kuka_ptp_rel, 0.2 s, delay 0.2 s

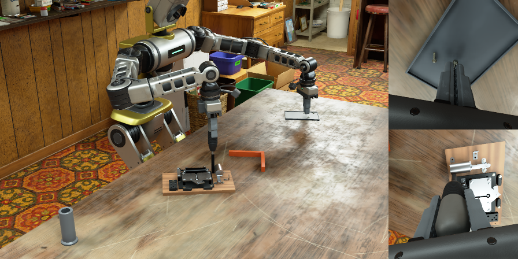R joints 79 60 -69 103 -93 99 1, 445 -286 167, 4 4 -100, 67 -74 0, 32. L joints 64 54 -68 69 -106 84 -118, 515 413 26, 3 3 -100, -76 65 0, 2. Torso joints 346. Base. Camera 1278 -1694 853, -50 78 -38, 84 53 -2

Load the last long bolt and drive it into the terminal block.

R: PTP_REL {A1 0.22, A2 -0.07, A3 0.10, A4 -0.08, A5 0.16, A6 0.28, A7 0.03}
R: GRIP(0.0)
L: PTP_REL {A1 0.01, A2 -0.06, A3 -0.01, A4 -0.10, A5 -0.01, A6 0.00, A7 -0.04}
L: GRIP(0.2)
